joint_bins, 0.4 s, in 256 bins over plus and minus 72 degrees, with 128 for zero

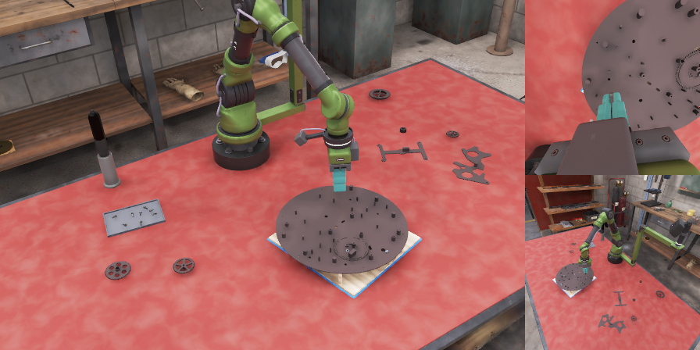R joints 3 21 16 113 -20 53 -56, 377 77 91, 3 3 -100, 85 -53 1, 6. Camera 1238 -579 917, -72 37 -59, 50 87 -6

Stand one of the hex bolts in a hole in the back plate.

127 134 129 129 131 117 133 0
